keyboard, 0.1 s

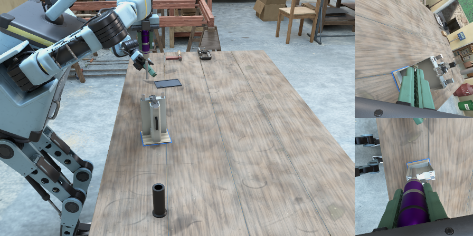R -134 439 1386, -1 100 1, 98 1 22, 31. L -120 614 1521, 56 39 -73, -45 -60 -67, 3. Base. Camera 831, -1 49 87, 100 1 0

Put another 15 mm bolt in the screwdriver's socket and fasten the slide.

R> x31 L> a7 r1 s21 i2 e2 l8 z2
